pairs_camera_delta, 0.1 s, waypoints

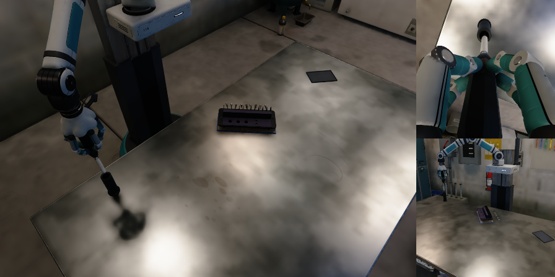R -377 20 881, 1 64 76, 36 71 -61, 26, tips 0 -20 143, 15 -6 143, 11 16 143, -15 19 145, -24 -7 145. Base. Camera 973, -1 -65 -76

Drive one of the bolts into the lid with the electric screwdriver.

position x=+2 y=-3 z=-1 rotation rx=+0.0 ry=+0.2 rz=+0.9 grip=-15 thumb thumb_x=-2 thumb_y=+22 thumb_z=-15 index index_x=-22 index_y=+12 index_z=-16 middle middle_x=-20 middle_y=-24 middle_z=-23 ring ring_x=+23 ring_y=-36 ring_z=-36 little little_x=+41 little_y=+14 little_z=-35 | base forward=+1 left=+67 turn_left=+0.3
